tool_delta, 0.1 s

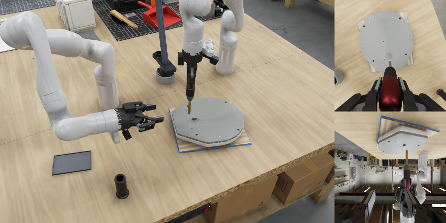R -45 749 813, 89 17 42, -43 0 90, 62. L 92 726 973, 1 100 -1, -5 -1 -100, 34. Camera 1741, 0 67 74, 100 0 0

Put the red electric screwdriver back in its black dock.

R493500519500500500500 L502503483500500500486
